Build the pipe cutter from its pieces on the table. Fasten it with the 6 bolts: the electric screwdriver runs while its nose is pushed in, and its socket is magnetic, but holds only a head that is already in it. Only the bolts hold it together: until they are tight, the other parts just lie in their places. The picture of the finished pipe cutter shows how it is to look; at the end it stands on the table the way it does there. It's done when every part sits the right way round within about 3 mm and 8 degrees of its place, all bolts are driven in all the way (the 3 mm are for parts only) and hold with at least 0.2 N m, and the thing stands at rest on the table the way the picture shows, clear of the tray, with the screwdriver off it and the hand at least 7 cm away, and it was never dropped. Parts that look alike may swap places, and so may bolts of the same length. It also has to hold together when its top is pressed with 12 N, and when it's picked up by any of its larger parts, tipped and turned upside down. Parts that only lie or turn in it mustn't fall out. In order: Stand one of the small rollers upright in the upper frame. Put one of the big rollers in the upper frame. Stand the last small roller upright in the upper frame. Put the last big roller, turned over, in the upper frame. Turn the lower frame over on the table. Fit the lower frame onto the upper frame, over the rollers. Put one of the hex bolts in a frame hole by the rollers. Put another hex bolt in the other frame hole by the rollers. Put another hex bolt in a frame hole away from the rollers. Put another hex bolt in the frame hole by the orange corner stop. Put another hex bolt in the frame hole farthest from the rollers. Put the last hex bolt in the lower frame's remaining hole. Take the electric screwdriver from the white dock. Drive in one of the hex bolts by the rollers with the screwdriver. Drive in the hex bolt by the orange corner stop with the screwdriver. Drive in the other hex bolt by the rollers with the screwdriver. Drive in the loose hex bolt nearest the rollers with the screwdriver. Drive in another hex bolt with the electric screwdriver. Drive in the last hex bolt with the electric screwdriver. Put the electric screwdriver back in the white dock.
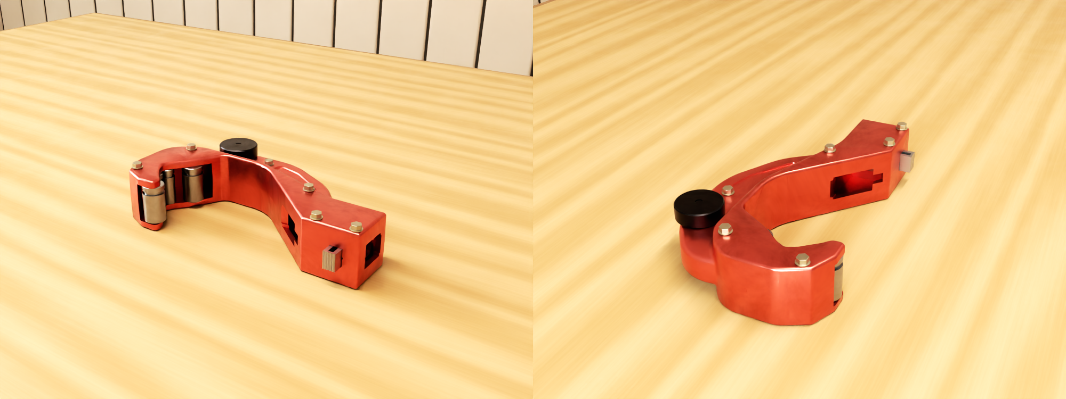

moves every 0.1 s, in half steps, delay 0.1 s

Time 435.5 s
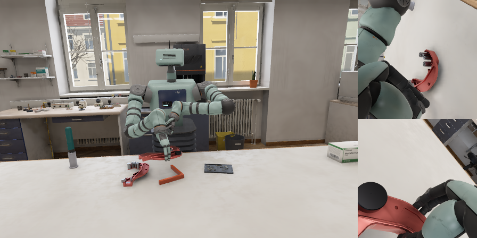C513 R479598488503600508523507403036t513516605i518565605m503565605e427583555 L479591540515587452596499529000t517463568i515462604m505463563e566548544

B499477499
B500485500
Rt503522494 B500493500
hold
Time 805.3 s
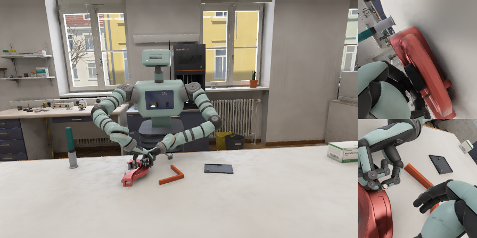C513 R452609489500600500595500531056t513505604i518573605m503574605e388550536 L452615503480537409598500478000t515467590i516453591m505463557e551574555

Lt500507500m500500503
Li499495501m500500504
hold
Lt500502501
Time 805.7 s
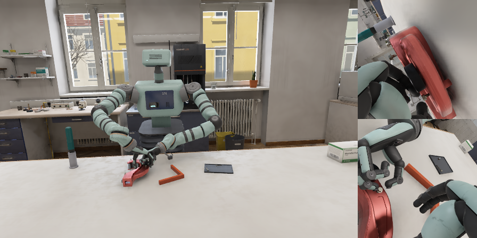C513 R452609489500600500595500531056t513505604i518573605m503574605e388550536 L452615503480537409598500478005t515473590i515447592m505464560e551574555

Lm500500501
Lm500500501
hold
L503494510
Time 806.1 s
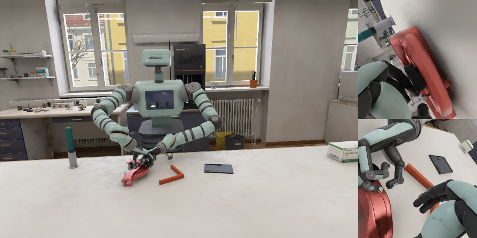C513 R452609489500600500595500531056t513505604i518573605m503574605e388550536 L452615503480537409598500478007t515475591i515447592m505464562e551574555

L504488520
L505474524
L502464522
L502464518
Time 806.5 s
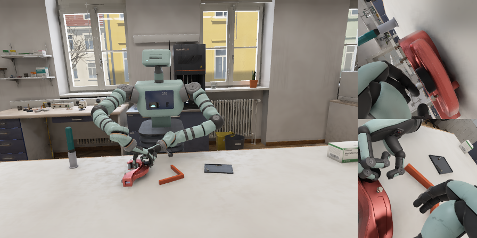C513 R452609489500600500595500531056t513505604i518573605m503574605e388550536 L453612507480537409598500478007t515475591i515446592m505464562e552573555

L503470512
L501484506
L500494502
L500496502
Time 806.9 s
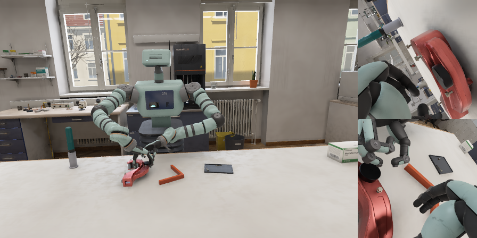C513 R452609489500600500595500531056t513505604i518573605m503574605e388550536 L454607509480537409598500478007t515475591i515446592m505464562e554570554

hold
hold
hold
hold
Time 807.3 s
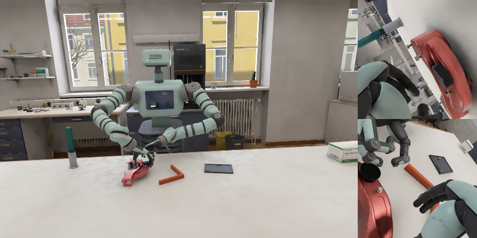C513 R452609489500600500595500531056t513505604i518573605m503574605e388550536 L454607509480537409598500478007t515475591i515446592m505464562e554570554

hold
hold
hold
hold
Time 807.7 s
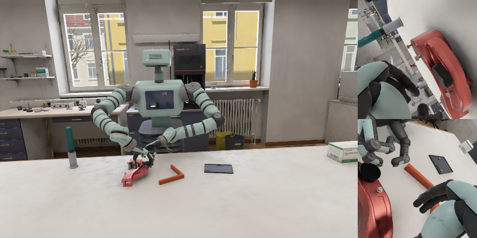C513 R452609489500600500595500531056t513505604i518573605m503574605e388550536 L454607509480537409598500478007t515475591i515446592m505464562e554570554

hold
hold
hold
hold
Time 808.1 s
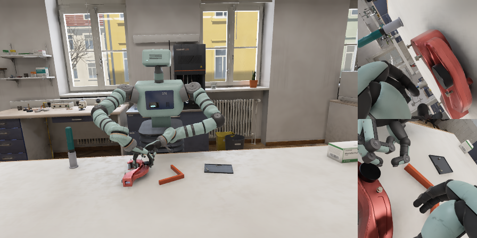C513 R452609489500600500595500531056t513505604i518573605m503574605e388550536 L454607509480537409598500478007t515475591i515446592m505464562e554570554

hold
hold
hold
hold
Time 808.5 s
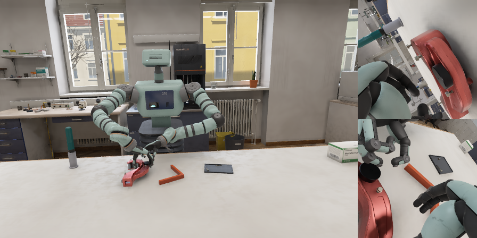C513 R452609489500600500595500531056t513505604i518573605m503574605e388550536 L454607509480537409598500478007t515475591i515446592m505464562e554570554

hold
hold
hold
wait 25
B500507500
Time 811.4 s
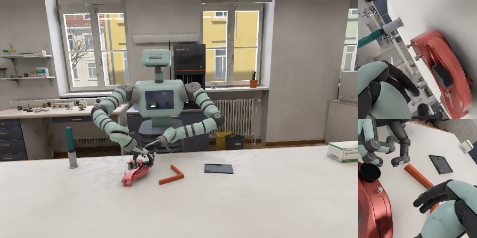C513 R452609489500600500595500531056t513505604i518573605m503574605e388550536 L454607509480537409598500478007t515475591i515446592m505464562e554570554

B500519500
B499532500
B499544500
B499553500
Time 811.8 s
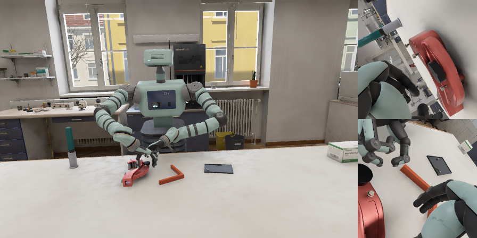C513 R458609489501600500595499530056t513505604i518573605m503574605e396550536 L460607509480537409598499478007t515475591i515446592m505464562e562570555

B499558500
B499559500
B500556500
B500549500
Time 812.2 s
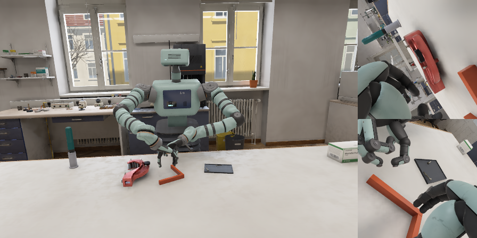C513 R484609491500600500595500531056t513505604i518573605m503574605e420550538 L486607511480537409598500478007t515475591i515446592m505464562e586570556

B499539500
B499527500
B500513500
hold
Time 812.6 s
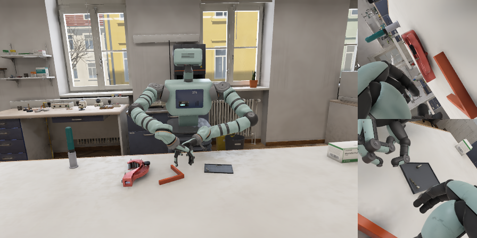C513 R502609492499600500595501531056t513505604i518573605m503574605e438550539 L504607512480537409598500478007t515475591i515446592m505464562e604570557

hold
hold
hold
hold
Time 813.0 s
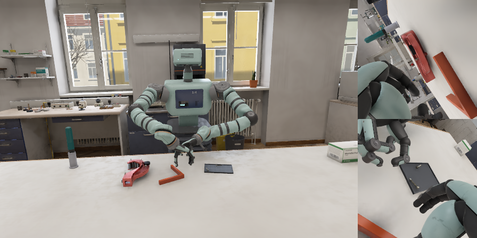C513 R501609492500600500595500530056t513505604i518573605m503574605e439550539 L503607512480537409598499478007t515475591i515446592m505464562e605570557

hold
hold
hold
hold
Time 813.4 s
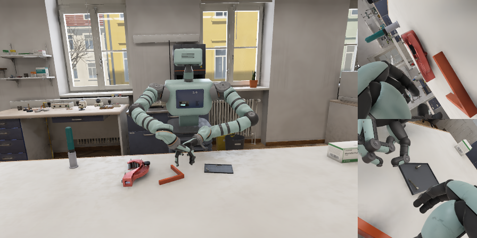C513 R502609492500600500595500530056t513505604i518573605m503574605e439550539 L504607512480537409598500478007t515475591i515446592m505464562e605570557

hold
hold
hold
hold
hold
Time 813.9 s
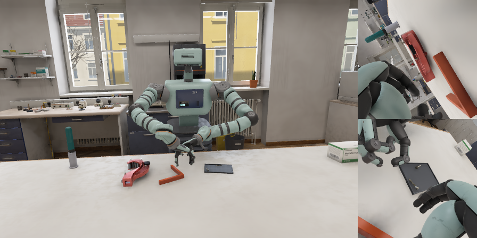C513 R502609492500600500595500530056t513505604i518573605m503574605e439550539 L504607512480537409598500478007t515475591i515446592m505464562e605570557

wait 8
Rt500498500i499503500m501494499
Rt500493500i498508500m501478490
Rt500488500i496513500m501468475
Rt500487499i496512499m501470464
Ri497508498m501483470
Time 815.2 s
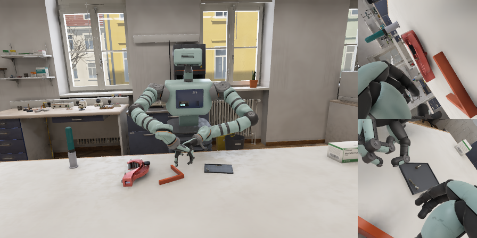C513 R502609492500600500595500530056t513499605i516581605m504553596e439550539 L504607512480537409598500478007t515475591i515446592m505464562e605570557

Rt500495499m500494484
Rm501498494
Rm500500495
hold
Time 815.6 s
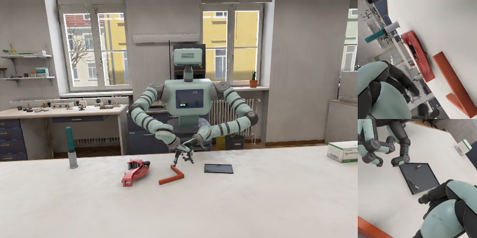C513 R502609492500600500595500530059t513489603i513586605m505536566e439550539 L504607512480537409598500478007t515475591i515446592m505464562e605570557

Rm500500497
hold
hold
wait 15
R500492504 L509494505500496500500
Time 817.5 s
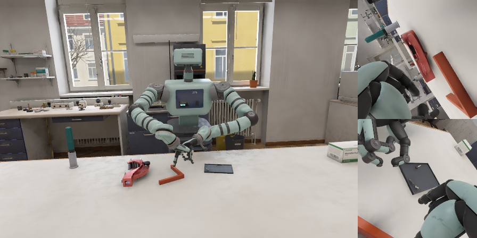C513 R502609492500600500595500530059t513489603i513586605m505536562e439550539 L504607512480537409598500478007t515475591i515446592m505464562e605570557

R500480504 L525488509500486500500
R505476506502504500500t500509501i500495500 L542484515500476500500
R513484509504512502500t500512497i500489493 L555480520500468500500
R519494510506520501500t500515491i500489491 L565478521500464500500
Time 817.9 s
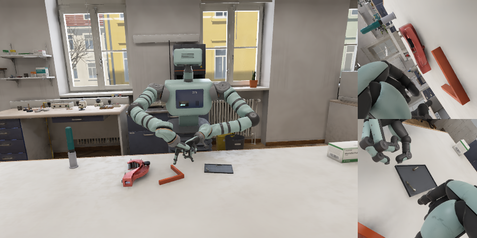C513 R503606492500600501596500528053t513493604i513582606m505536562e438549539 L511605514492537408600500491007t515475591i515446592m505464562e608572560

R521500512508522501500t500513487i500493488 L567480519498462500500
R524502513508522499500t500511489i500494489 L566482517498462500500e516530538
R526500513508522499500t501511494i501491494 L565480519500460500500
R523500511508522501500t501510498i501490497 L563480519500460500500
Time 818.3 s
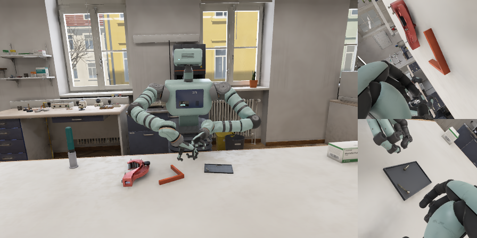C513 R508607495500600507599499512030t513510592i513569593m505536562e437549539 L526601517517538409598500518007t515475591i515446592m505464562e613578569

R523500509506520501500t501511499i501490499 L562480517498460498500
R523500511506520501500t501510500i501488500 L560478515502462502500e500528536
R522500514508522499500i502489500 L554480514511468509500
R522500514508522499500i501495500 L550482512517470512500
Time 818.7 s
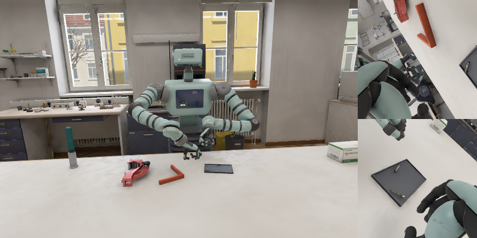C513 R513607497500599512600500496012t514522591i514556592m505536562e438548539 L541597521541540418590500544007t515475591i515446592m505464562e615584577

R521500512508522499500t500504500i500496500 L550482510522472514500
R523498511508522497500t500499499i500498499 L550480510522472514500
R521498512508522497500t500502497i501491496m500500499 L550480512522472514500
R522498514508522497500t501510494i503485492m500500497e502490498 L548482511520472516500e490518521
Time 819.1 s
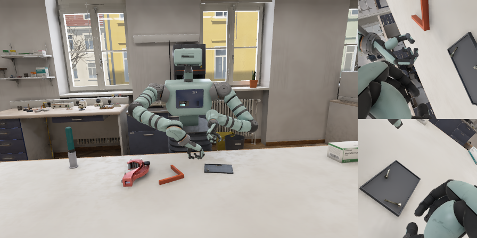C513 R518608499504598518598500479006t514526591i515551591m505536562e438548538 L552594524551557435579500562007t515475591i515446592m505464562e615588584

R522496514506522497500t502515492i504484490 L547480509518474520500
R522496514506520497500t502511495i502491495m500500497 L543480509519474522500
R523498511508520497500t500497502i498509505m500500502 L541480509519476522500
R523502511508522497500m500500502 L543480509517476522500
